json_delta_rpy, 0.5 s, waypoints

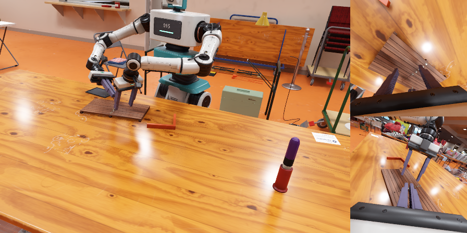R 501 -32 72, 16 90 -40, 97 -7 22, 6. L 520 69 51, -6 -37 -93, 99 -17 0, 71. Base. Camera 1262 975 570, -71 -55 -44, -64 77 7

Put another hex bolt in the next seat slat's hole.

{"right": {"position": {"x": 8.4, "y": 29.8, "z": -13.9}, "rotation": {"roll": 8.8, "pitch": 12.1, "yaw": -3.6}, "grip": 0.00}, "left": {"position": {"x": 0.4, "y": 0.4, "z": -0.1}}}
